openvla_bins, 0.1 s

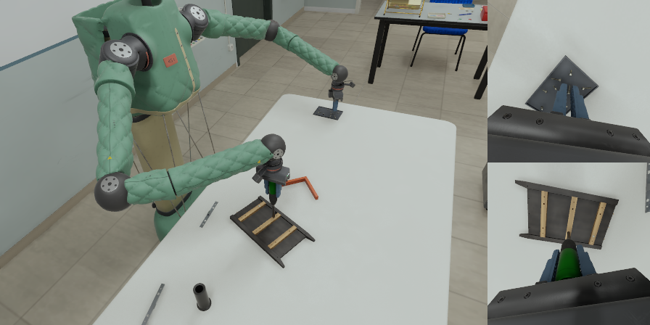R 108 109 1163, 7 76 64, -88 -25 40, 31. L 520 -309 1801, 7 76 65, -4 65 -76, 9. Camera 1011, -8 -76 -65

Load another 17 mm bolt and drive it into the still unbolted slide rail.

128 128 128 128 128 128 0 128 128 128 128 128 128 22
